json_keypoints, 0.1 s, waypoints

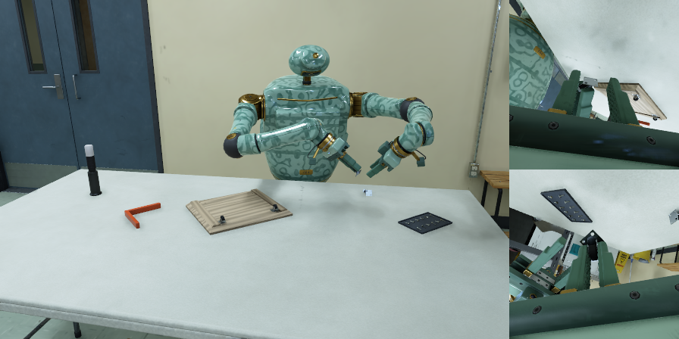R 526 116 159, 21 74 -64, -88 -15 -46, 11. L 566 163 161, -54 -46 -71, 81 -50 -29, 36. Base. Camera 1825 -272 578, -95 2 -30, 3 100 -2
{"right": {"points": [500.8, 27.4, 235.6, 539.8, 118.1, 165.7, 512.4, 113.5, 151.4]}, "left": {"points": [630.3, 217.4, 246.3, 588.4, 148.7, 153.0, 543.0, 176.8, 169.5]}, "base": [0.0, 0.0, 0.000]}

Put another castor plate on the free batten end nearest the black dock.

{"right": {"points": [499.9, 26.9, 235.9, 534.3, 116.8, 163.5, 516.6, 113.8, 154.3]}, "left": {"points": [629.2, 216.3, 247.4, 587.9, 148.4, 153.3, 542.3, 176.0, 170.0]}, "base": [-37.5, -51.8, -0.002]}
